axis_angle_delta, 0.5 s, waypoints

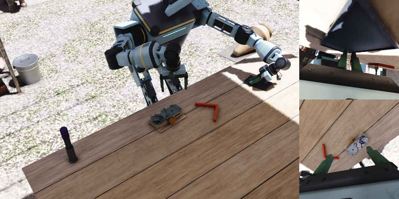R 556 -302 267, 0 0 -100, -51 -86 0, 104. L 543 296 21, -55 -53 -64, 70 -72 0, 13. Base. Camera 1669 -1110 1288, -68 40 -62, 56 82 -8

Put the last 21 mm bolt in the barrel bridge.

right position: 0.0 0.0 -0.1; rotation: 0.96 -0.27 0.04 0.4
left position: 0.0 0.1 -0.1; rotation: -0.19 -0.50 0.85 0.3; gripper: 1.2
base: 0.0 0.0 0.0
